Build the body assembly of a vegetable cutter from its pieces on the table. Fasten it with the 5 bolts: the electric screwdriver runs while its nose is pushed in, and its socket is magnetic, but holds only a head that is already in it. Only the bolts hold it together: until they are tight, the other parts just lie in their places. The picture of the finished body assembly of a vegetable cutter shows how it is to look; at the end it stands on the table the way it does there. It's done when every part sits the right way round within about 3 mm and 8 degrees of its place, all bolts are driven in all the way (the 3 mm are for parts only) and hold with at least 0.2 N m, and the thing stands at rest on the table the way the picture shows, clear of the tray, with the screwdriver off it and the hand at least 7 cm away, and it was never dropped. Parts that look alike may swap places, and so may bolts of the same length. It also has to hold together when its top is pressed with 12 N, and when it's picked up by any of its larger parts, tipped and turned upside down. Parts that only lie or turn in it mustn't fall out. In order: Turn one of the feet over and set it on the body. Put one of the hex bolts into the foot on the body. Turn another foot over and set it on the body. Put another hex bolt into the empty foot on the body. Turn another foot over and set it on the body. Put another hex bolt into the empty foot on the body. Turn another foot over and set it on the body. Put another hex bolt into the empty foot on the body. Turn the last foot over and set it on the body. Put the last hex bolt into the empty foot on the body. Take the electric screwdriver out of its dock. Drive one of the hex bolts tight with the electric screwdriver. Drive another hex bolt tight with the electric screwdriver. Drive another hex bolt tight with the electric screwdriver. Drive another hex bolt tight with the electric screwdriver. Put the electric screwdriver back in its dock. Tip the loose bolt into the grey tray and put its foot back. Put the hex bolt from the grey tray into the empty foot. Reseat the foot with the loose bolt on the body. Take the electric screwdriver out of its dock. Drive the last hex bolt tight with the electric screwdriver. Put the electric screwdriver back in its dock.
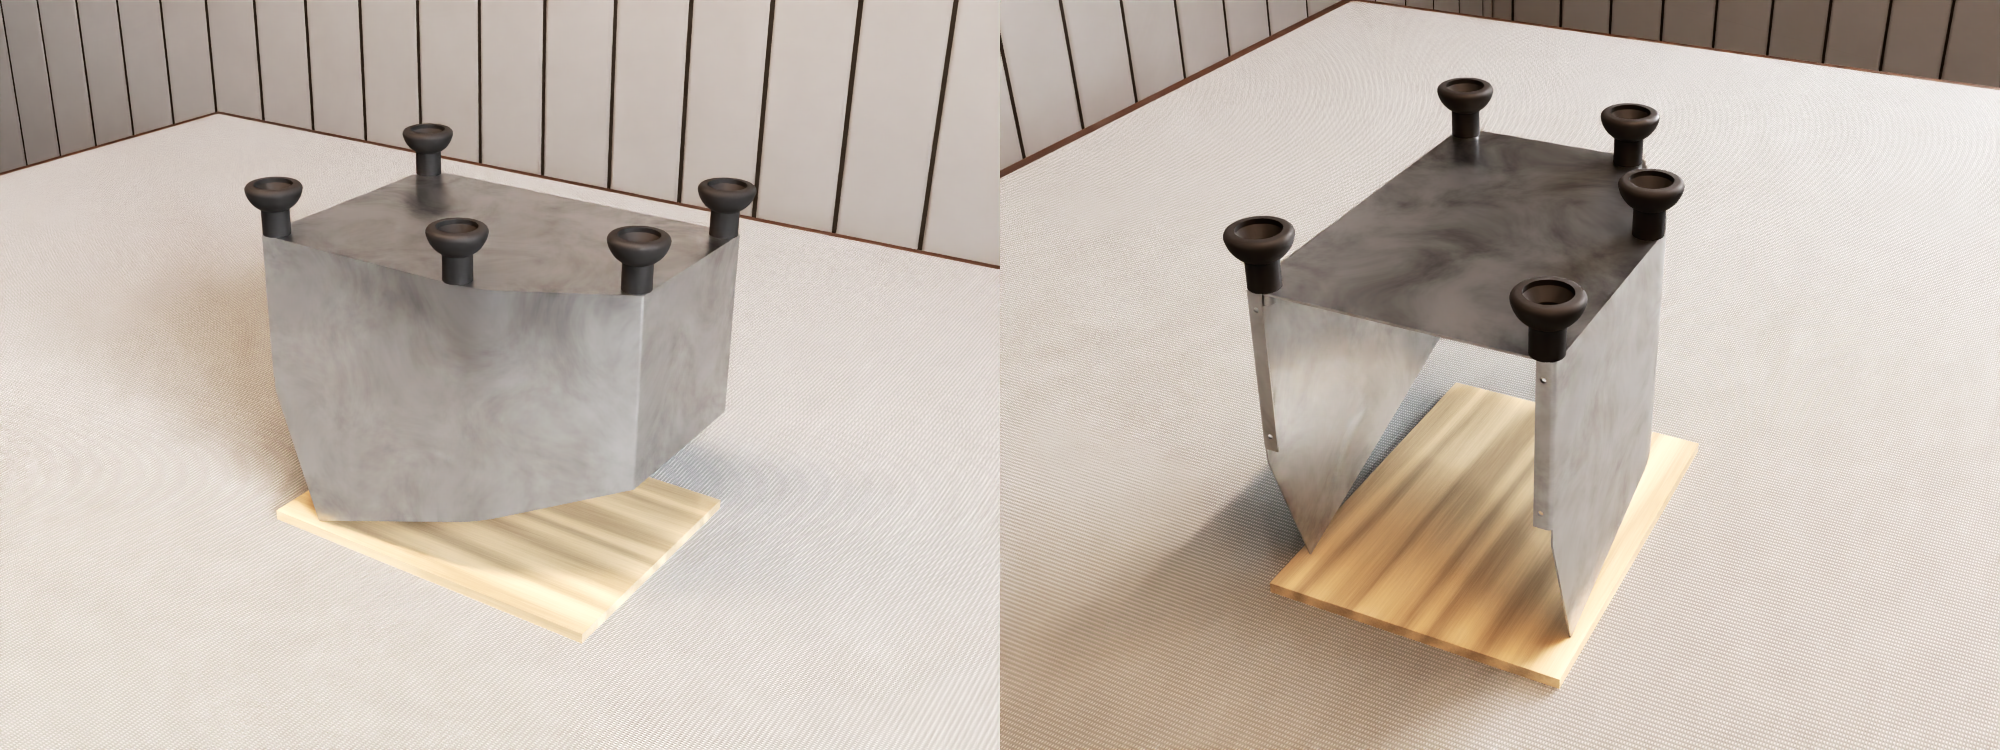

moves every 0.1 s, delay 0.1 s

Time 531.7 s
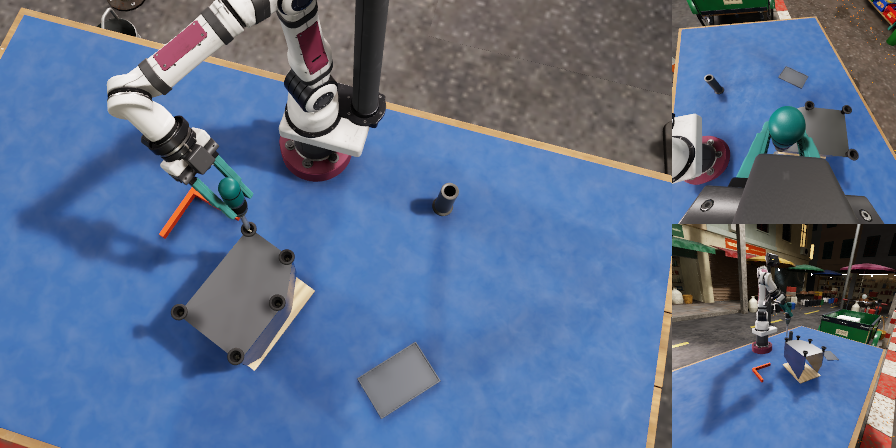C573 R456737333551577463442500419034

R499506501
R499505501
R499503501
R500502500
R500502500
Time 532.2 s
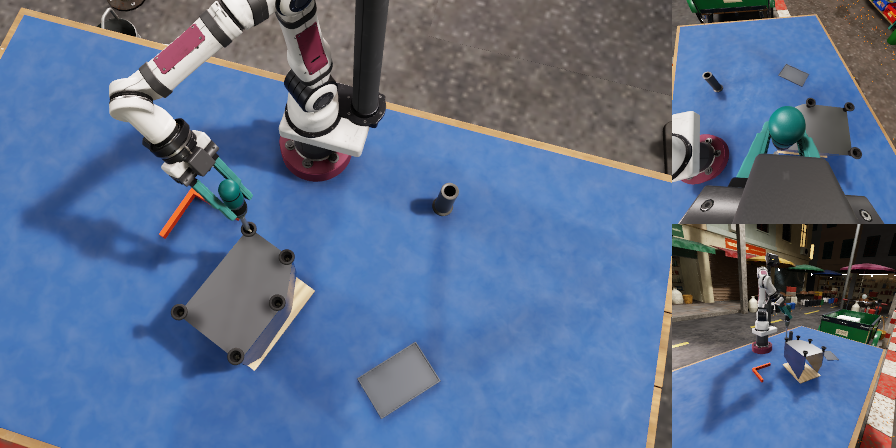C573 R455740334551577463442500419034

R500502500
R500502500
hold
hold
hold
